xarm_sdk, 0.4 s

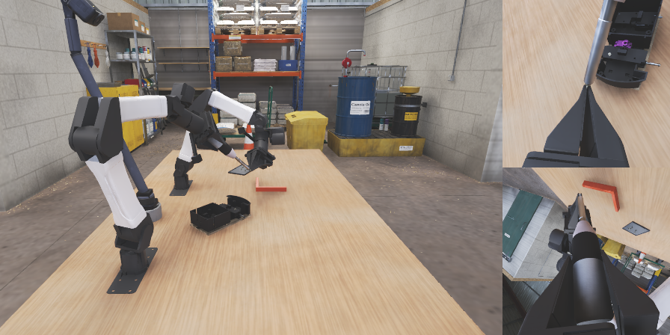R 265 12 257, 58 65 -49, -77 23 -60, 36. L 371 82 156, -9 -79 -61, -74 46 -49, 2. Camera 368 -1014 498, 0 96 -30, 100 -1 -1
right.set_servo_cartesian([264.9, 12.2, 257.1, -129.5, 39.0, -69.0])
right.set_gripper_position(409)
left.set_servo_cartesian([370.6, 82.4, 156.0, -141.5, -38.5, -148.3])
left.set_gripper_position(20)

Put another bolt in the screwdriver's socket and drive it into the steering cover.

right.set_servo_cartesian([265.0, 12.4, 257.5, -130.0, 40.4, -70.5])
right.set_gripper_position(296)
left.set_servo_cartesian([370.5, 82.2, 156.3, -141.5, -38.5, -148.3])
left.set_gripper_position(0)
